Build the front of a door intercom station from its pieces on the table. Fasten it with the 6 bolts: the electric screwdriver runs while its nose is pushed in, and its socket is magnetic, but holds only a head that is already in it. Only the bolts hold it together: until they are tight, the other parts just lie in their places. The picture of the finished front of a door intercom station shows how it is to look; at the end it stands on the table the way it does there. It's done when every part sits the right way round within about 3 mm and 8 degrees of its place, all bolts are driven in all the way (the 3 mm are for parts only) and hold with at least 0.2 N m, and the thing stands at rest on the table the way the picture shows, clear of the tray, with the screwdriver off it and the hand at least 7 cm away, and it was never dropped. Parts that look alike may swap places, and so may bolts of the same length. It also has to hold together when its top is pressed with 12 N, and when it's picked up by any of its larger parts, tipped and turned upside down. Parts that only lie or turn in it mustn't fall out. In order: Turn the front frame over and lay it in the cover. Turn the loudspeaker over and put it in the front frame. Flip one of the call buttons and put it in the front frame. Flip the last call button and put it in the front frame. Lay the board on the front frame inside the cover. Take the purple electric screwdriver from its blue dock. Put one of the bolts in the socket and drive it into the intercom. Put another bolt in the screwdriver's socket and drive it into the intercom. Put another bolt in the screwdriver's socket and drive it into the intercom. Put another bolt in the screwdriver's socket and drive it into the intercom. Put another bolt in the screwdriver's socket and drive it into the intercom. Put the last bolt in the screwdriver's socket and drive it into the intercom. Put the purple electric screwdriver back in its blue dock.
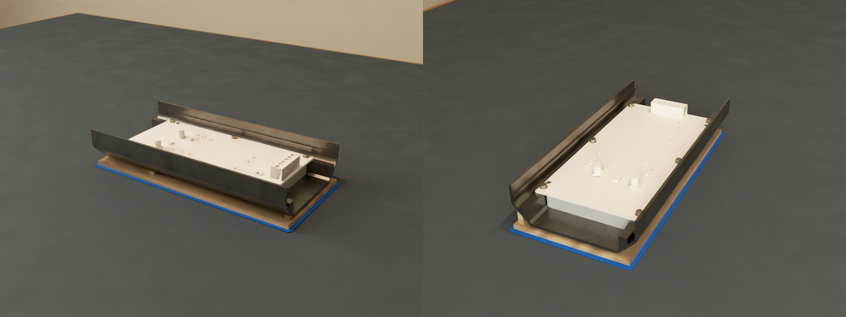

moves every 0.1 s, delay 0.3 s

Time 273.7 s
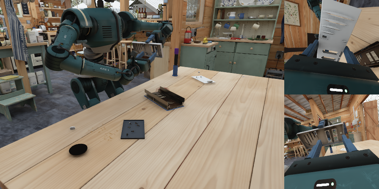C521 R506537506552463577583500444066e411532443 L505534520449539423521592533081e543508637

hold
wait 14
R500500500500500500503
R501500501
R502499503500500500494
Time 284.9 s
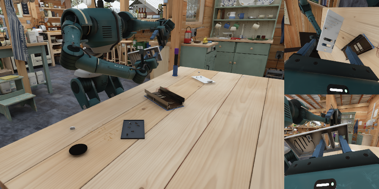C521 R510541513526475593589469467047e426531445 L515533537455557431531582547098e538504649

R503527506475479477500 L522516549526500483500e494490507
R504527505475479477500 L523516550525500483500
R504527504475478478500 L523514548524501484500
R505527503475478478500e528478518 L521512543522500486500
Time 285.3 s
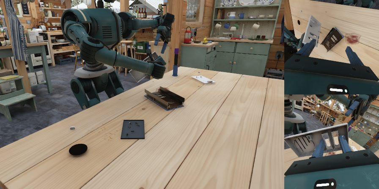C521 R511552517489509599576436514047e445525451 L525539559472586458548551572098e533500657

R506527501475479478500 L517509535519500488500
R507527501475479477500 L511506525513500491500
R508526501476478477500 L507504515508500495500
R509525499476478478500e515478514 L504502508504500498500
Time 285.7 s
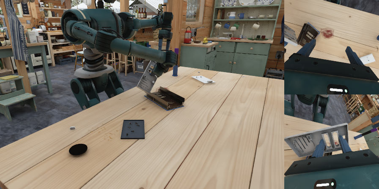C521 R514564518469551580539430560047e459517459 L534545579493599489554513583098e531498659

R512525499476478476500 L502500502502500499500
R512525499477478477500
R511523499477480479500
R510521500480483482500
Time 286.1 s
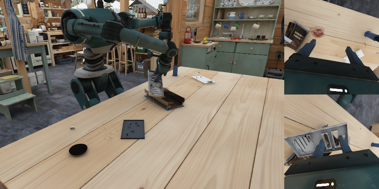C521 R517575519472586543492453588047e466508465 L537546585500600500555500584098e530498660

R509520500485486485500 L500500500
R507519500490491490500
R503516500494495495500
R501512500
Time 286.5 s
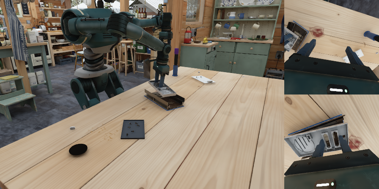C521 R521585519493599509457489590047e471501472 L537546585500600500555500584098e531497659

R500507500e502501503
R500503499
R500501499500500499500
hold
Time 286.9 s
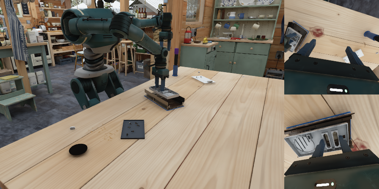C521 R523592519499600501450499587047e474502475 L537546585500600500555500584098e531497659

hold
hold
hold
hold
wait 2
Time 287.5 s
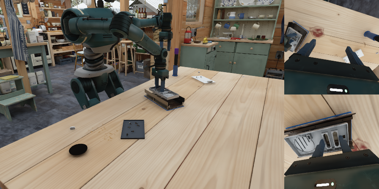C521 R523592519500600501450499587047e474502475 L537546585500600500555500584098e531497660

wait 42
R501499498
R502499495
R503499492
R503500492
R503500494
R502500496499500500500
hold
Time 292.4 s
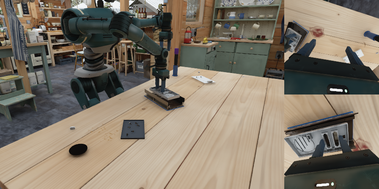C521 R523592517500600501450499587047e473502475 L537546585500600500555500584098e531497660

hold
hold
hold
hold
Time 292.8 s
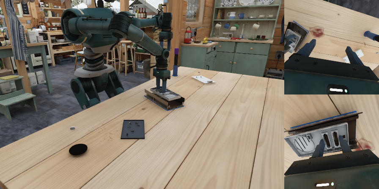C521 R524592515500600500450500587047e473502474 L537546585500600500555500584098e531497660

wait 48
R500500501
R499501503
R498502504
R498502504
R499502504500500501500
R499503504
R499503504
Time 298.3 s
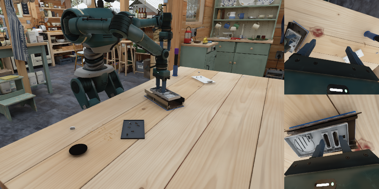C521 R524593516500600500450500587047e473502475 L537546585500600500555500584098e531497660

R498503504
R498503504
R499503502
R500504501
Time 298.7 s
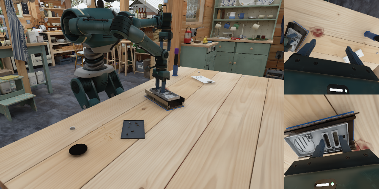C521 R523594518499600500450499587047e474503476 L537546585500600500555500584098e531497660

R500505500
R500505500
R500505500
R500505500
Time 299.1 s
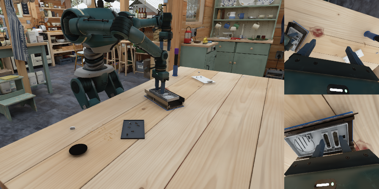C521 R523596519499600500450499587047e474504477 L537546585500600500555500584098e531497660

R500506500
R500505501
R500505500
R500505499
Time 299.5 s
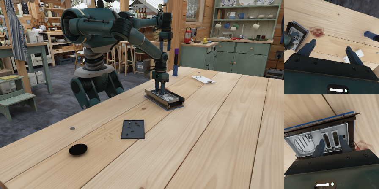C521 R523598519499600500450499587047e474506477 L537546585500600500555500584098e531497660

R500505499
R500504500
hold
R500500500
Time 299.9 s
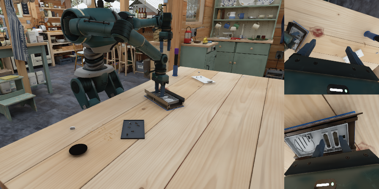C521 R523600519499600500450499587047e475507477 L537546585500600500555500584098e531497660

R500499501500500500500
hold
hold
hold
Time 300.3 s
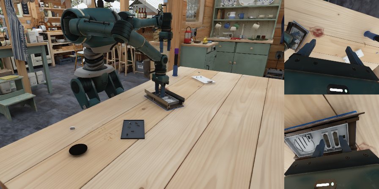C521 R523601518499600500450500587047e475508478 L537546585500600500555500584098e531497660

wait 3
R499500501
R499501501
R499501501500500500514
hold
hold
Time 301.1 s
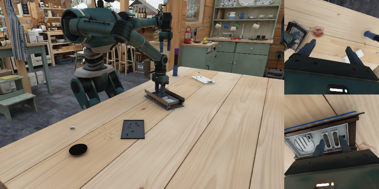C521 R523601518499600500451500587047e475508478 L537546585500600500555500584098e531497660

hold
hold
hold
hold
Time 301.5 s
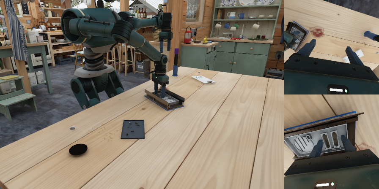C521 R523601519499600500451500587061e475508478 L537546585500600500555500584098e530497660

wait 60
R501499500
R501495500
R500490500
R500484499
R499479497500502500500
R495476493500507500500
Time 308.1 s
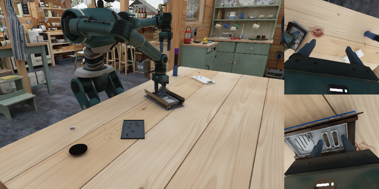C521 R523600519499600500451500587061e475507478 L537546585500600500555500584098e531497660

R490479486500514500500
R485485478500522500500
R480491470500529500500
R475497462500536500500
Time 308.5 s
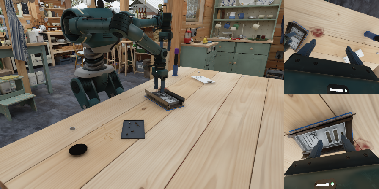C521 R521591516500600500457500590061e473501475 L537546585500600500555500584098e531497660

R472500457500541500504e471488471
R471501456500542500500
R471501456500542500510e463497470
R471501456500542500500e459504470
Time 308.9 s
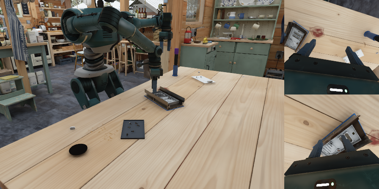C521 R512587502500600500504500600061e464495463 L537546585500600500555500584098e530497660

R470501456500542500506e456508472
R470501457500542500500e455509476
R471501458500543500503
R471500458500542501500e455509484
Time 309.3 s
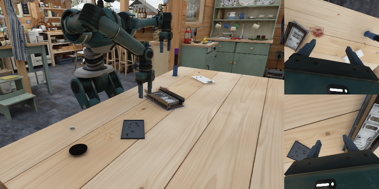C521 R500588483501600500563500578075e448494450 L537546585500600500555500584098e530497660

R471499457499541501500
R470500456499542500500
R471499457500542499500
R472499456500542500500
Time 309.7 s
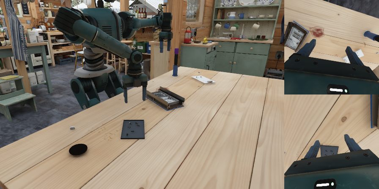C521 R487588464500600500597500524080e428497441 L537546585500600500555500584098e530497660

R472500455500542500500
R472500456500542500500
R471501456499542501500e470509502
R472502457499541501500 Le500500500
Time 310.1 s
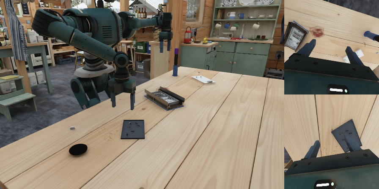C521 R475587444500600500592499460080e410499438 L537546585500600500555500584098e530497660

R472502457500542500500
R472501457500542500500
R471501458500541500500
R472500458499541500500
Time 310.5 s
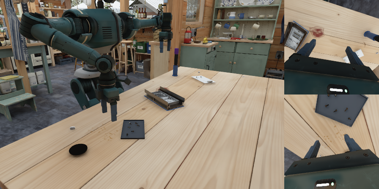C521 R462588425500600499549500413080e397502438 L537546585500600500555500584098e530498660

R473502459499540500500
R476505462499537500500
R479507468500531500500
R484508477500523500500
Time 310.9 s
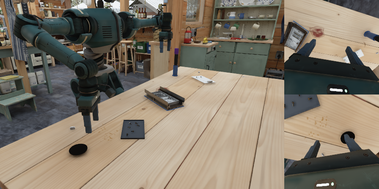C521 R449588405499600500488500401080e390503440 L537546585500600500555500584098e531497660

R489508485499515500500
R495508492499507500500
R498506497
hold
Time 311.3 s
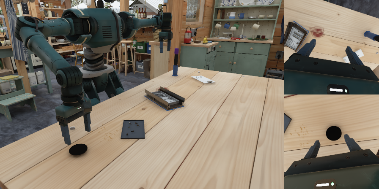C521 R441592393499600500447500415080e391505439 L537546585500600500555500584098e530497660

R500501500
hold
hold
hold
